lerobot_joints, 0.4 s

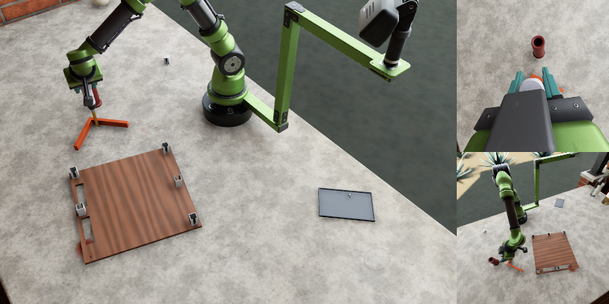R joints 18 22 7 104 -65 73 93, 379 -213 158, -10 -58 -81, -98 17 -1, 39. Camera 659 857 970, -41 -54 -74, -79 61 0
{"j1.pos": 17.6, "j2.pos": 22.2, "j3.pos": 6.6, "j4.pos": 103.7, "j5.pos": -65.2, "j6.pos": 73.0, "j7.pos": 93.4, "grip.pos": 42}

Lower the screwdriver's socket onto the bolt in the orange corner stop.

{"j1.pos": 16.8, "j2.pos": 21.1, "j3.pos": 7.0, "j4.pos": 105.4, "j5.pos": -64.9, "j6.pos": 73.6, "j7.pos": 94.2, "grip.pos": 31}
